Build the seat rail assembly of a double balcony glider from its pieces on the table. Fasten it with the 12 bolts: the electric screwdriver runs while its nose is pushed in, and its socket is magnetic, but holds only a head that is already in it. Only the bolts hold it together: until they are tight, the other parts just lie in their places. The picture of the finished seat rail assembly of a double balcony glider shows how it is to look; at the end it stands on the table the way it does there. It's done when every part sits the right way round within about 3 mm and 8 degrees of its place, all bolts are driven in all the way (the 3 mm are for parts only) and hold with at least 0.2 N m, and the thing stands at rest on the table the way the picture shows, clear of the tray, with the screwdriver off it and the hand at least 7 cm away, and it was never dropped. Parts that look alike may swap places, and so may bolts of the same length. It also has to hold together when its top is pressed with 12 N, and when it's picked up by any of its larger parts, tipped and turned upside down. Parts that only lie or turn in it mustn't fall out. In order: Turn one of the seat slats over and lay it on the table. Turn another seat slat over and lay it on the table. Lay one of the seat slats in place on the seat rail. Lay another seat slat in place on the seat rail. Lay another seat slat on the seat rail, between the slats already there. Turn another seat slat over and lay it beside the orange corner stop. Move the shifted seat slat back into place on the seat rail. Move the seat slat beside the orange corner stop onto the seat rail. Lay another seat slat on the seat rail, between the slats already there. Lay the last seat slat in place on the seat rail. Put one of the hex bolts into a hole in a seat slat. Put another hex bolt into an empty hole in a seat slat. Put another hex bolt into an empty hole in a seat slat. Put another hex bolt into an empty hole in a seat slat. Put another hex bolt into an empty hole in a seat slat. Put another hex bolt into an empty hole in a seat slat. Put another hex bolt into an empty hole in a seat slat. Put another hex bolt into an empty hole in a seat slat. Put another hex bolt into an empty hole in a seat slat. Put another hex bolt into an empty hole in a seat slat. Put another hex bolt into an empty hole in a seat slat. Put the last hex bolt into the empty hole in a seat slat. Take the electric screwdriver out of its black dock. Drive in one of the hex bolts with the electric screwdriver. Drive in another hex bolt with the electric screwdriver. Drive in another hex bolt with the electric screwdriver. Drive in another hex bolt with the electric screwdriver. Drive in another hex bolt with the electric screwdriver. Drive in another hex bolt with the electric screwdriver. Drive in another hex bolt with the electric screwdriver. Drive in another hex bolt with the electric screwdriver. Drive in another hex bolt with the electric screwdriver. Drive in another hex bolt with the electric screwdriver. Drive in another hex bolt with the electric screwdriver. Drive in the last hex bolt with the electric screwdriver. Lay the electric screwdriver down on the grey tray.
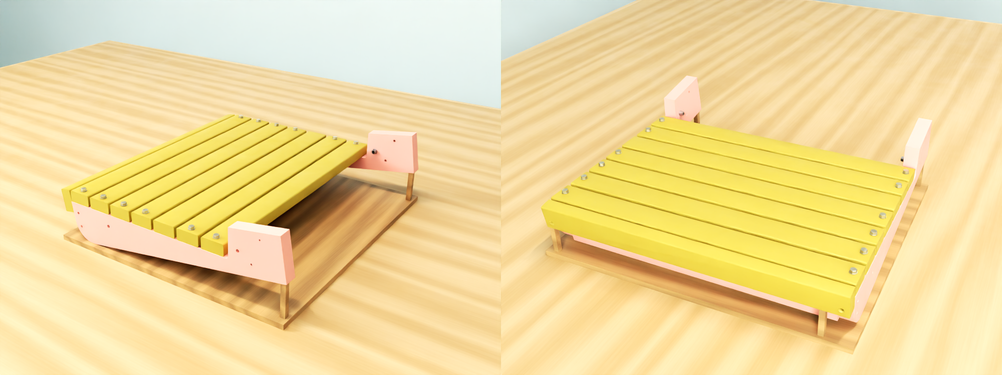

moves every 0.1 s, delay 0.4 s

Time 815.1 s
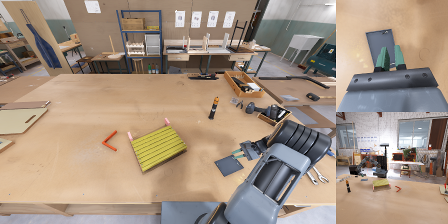C540 R601666345429570511482467592016e591572300

R507506505498527510500
R507506505498526510500
R507507505498526510500
R507508505498526511500
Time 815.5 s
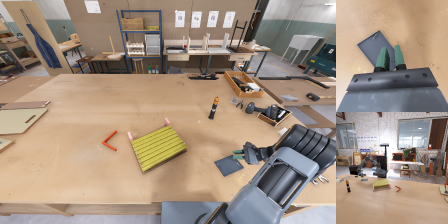C540 R603669348430561538525471592016e595573297

R507507504498525511500
R508508504499524510500
R508509504499523510500
R507512503499519508500
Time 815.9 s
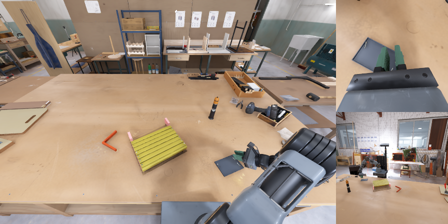C540 R606672350444551565567483572016e599574294

R505515502500513505500
R504514502500508503500
R502510502
R500506501
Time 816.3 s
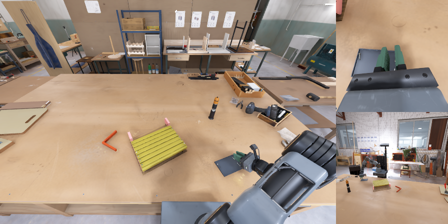C540 R609675352460546579588495547016e600575294

R500502500500500500500
hold
R500500500
hold
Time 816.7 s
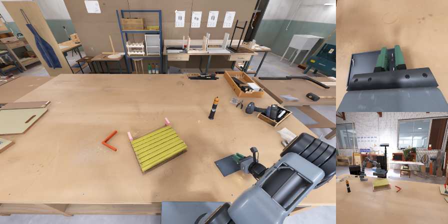C540 R611681353469544584594500535016e602580295

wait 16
R500500499500500500494
R499500499
R499501499500499500500
R499502499500499500505
R499502498500501500500
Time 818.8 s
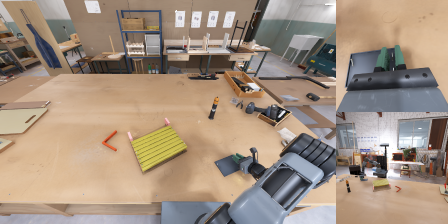C540 R611682353469544584594500535016e602580295

R499501498500503500500
R499501499500505500500
R498501500500508500500
R497500500500509500500
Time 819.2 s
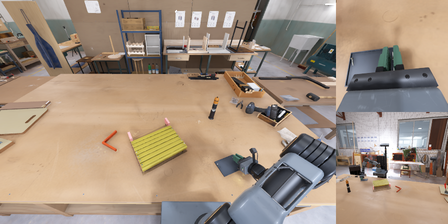C540 R610682352468544584594500535011e603580295

R497499499500509500500
R499498500500507500500
R500497501
R502497501500501500506
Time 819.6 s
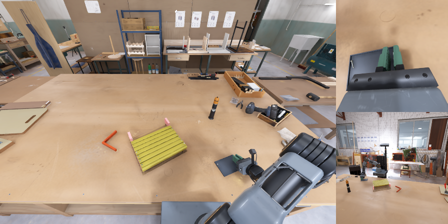C540 R610683352476544587596500527011e602580295

R504498501
hold
R501500501
hold
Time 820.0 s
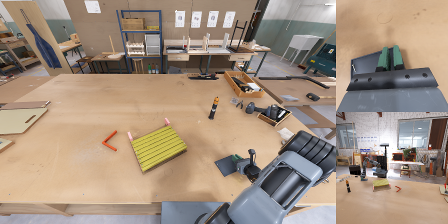C540 R610682352483544588598500519011e600578296

hold
hold
hold
hold
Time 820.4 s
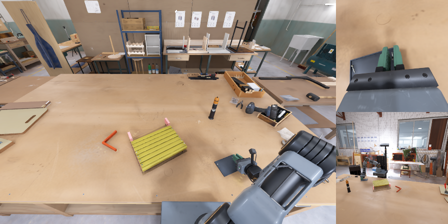C540 R610681353483544588598500519016e600578296

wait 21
R500500500500499500494
R499501500500498500500
R499501500500497500500
R498502500500497500504
R498502500500498500500
R499503500
R500503500500499500500
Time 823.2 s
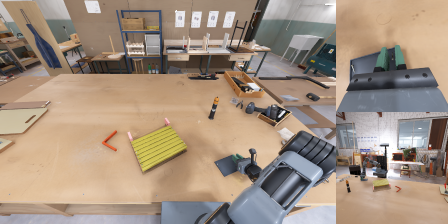C540 R610682353481544588598500521014e601578296

R500504500
hold
R499502500
hold
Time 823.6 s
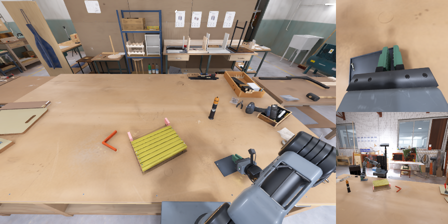C540 R610683353479544587597500523011e601579296

hold
R500501500
hold
hold
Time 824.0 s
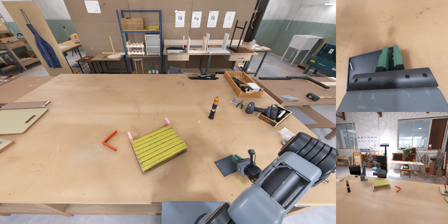C540 R610684353479544587597500524011e602580296

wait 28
R500501500500500500489
hold
hold
hold
hold
hold
R499500500
R499498500
R499494500
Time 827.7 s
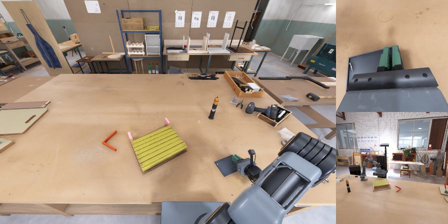C540 R610684353479544587597500524006e602580296

R497488500500499501500
R493484500500497501500
R480483501499491501500
R466484502499484503500
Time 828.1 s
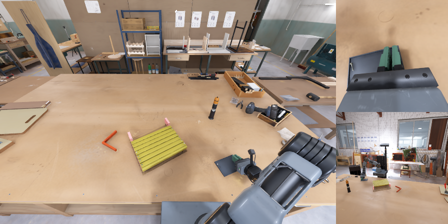C540 R609682352479544587597500524006e601579296

R457486503498478504500
R452488502496473504500
R449489501494470503500
R448489500493470502500
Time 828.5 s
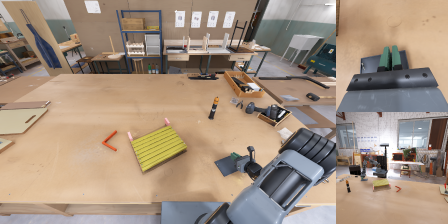C540 R601675353466544583593503536006e596573296

R447489499492471500500
R447489499491471499500
R447490499490472497500
R449491500490473495500
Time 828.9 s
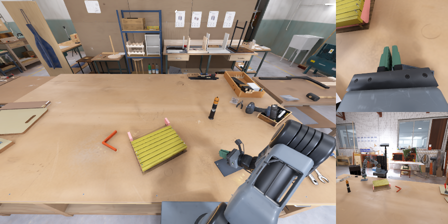C540 R579670353434548558570511570006e588569301

R449492500491473493500
R449492501491474491500
R450491502492476489500
R451491503493478488500
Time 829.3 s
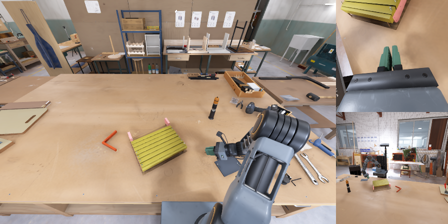C540 R557666353420557520537521591006e574565307

R451493503494479486500
R452494503496479485500
R454495503498481484500
R454495503500482483500
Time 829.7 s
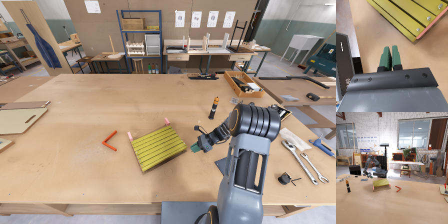C540 R535662354430570483506529595006e558562311

R454495504502483483500
R454494505503484483500
R454494506505485482500
R454496507508485483500
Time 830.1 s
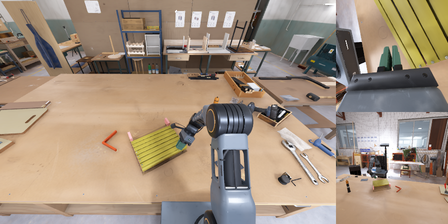C540 R515660355458583463486534593006e541562312

R454497506510486484500
R454497506512487484500
R454498508514488485500
R454500509516489487500
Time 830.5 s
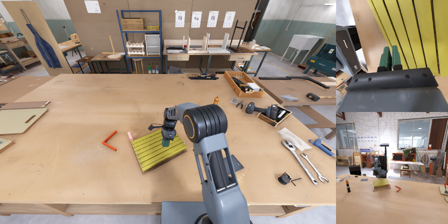C540 R495658358491593464473533591006e525565311

R452502510518490489500
R451503509519490490500
R453506509517492492500
R456510508514494495500
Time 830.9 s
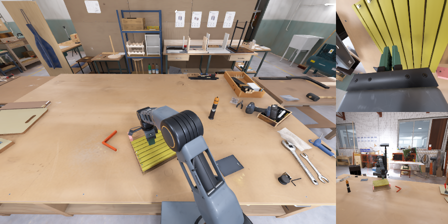C540 R475657362518597484463522590006e510570309

R465514506509496498500
R476516504505498500500
R488513502502499500500
R496509501
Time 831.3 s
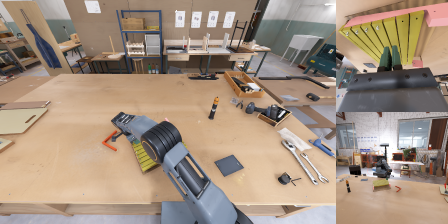C540 R454659366530595511453505588006e496581306

hold
hold
hold
hold
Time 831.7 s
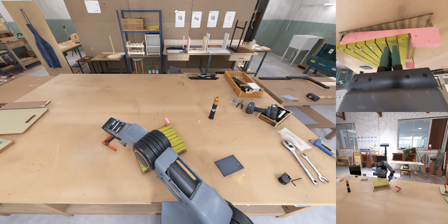C540 R447665367531594516452501588006e491589306

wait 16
R500501499
R498503499
R497504499
R497505498
R498505498
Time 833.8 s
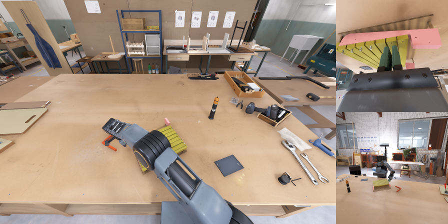C540 R447665367531594516452501588006e491589307

R498505498
R498504499
R498504499
R499504499
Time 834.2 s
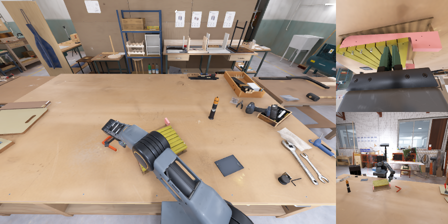C540 R446667366531594516452501588006e490590307

R500503500
hold
R500501500
hold
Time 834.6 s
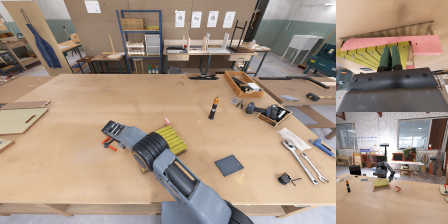C540 R445669366531594516452501588006e489592307

hold
R500500500
hold
R500501500
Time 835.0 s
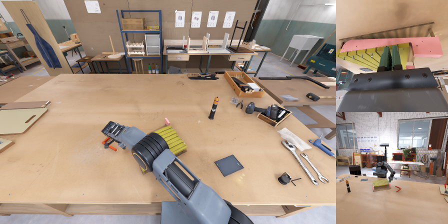C540 R445670366531594516452501588006e489592307

hold
R500501500
R500501500
R500501500
R500501500
hold
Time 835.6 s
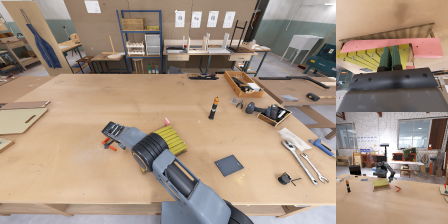C540 R445670365531594516452501588006e489592307

hold
R500501500
R500502500
R500502501
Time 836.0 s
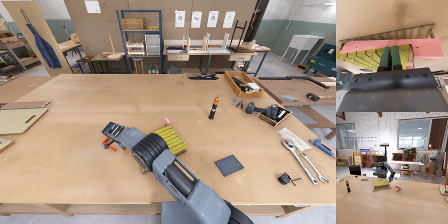C540 R445671366531594516452501588006e489593307

R500503500
R501504500
R501504500
R501503500
hold
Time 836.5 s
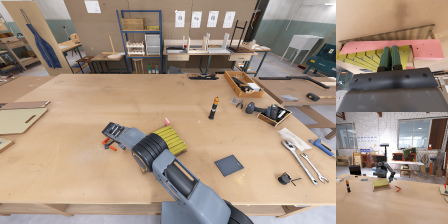C540 R445671366531594516452501588006e489593307

hold
hold
hold
hold
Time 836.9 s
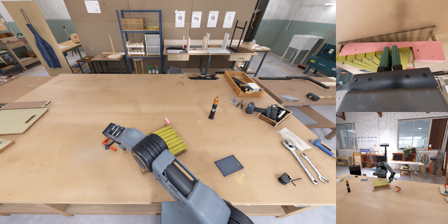C540 R445673366531594516452501588006e489594307

hold
hold
hold
hold
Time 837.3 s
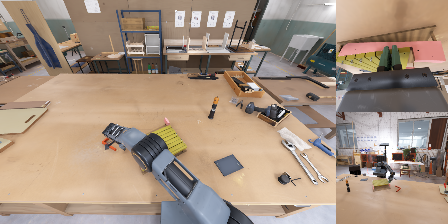C540 R445673366531594516452501588006e489594307

hold
hold
hold
hold
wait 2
